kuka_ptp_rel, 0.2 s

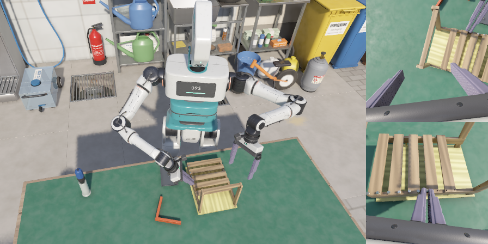R joints 54 31 -75 89 -94 58 -47, 443 10 70, -5 60 -80, 100 8 -1, 6. L joints 92 59 -83 113 -95 83 2, 489 234 280, 29 -12 -95, -77 -62 -16, 116. Torso joints 406. Base. Camera 1306 -53 1395, -71 0 -71, -5 100 4

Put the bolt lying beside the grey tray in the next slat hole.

R: PTP_REL {A1 -0.08, A2 0.14, A3 -0.11, A4 0.49, A5 -0.26, A6 -0.13, A7 0.41}
R: GRIP(0.1)
L: PTP_REL {A1 0.01, A2 0.03, A3 0.01, A4 0.05, A5 0.00, A6 0.01, A7 0.02}
